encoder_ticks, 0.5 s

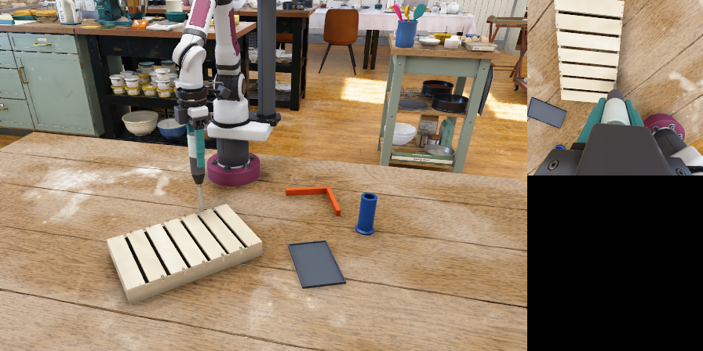R joints -1 4 125 -17 59 32, 293 4 952, 1 -1 -100, -72 -69 0, 35. Camera 1113 360 1376, -86 -20 -47, -23 97 0
2033,2096,3465,1857,2718,2416,35

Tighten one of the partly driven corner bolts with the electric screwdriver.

2032,2100,3470,1859,2706,2423,1
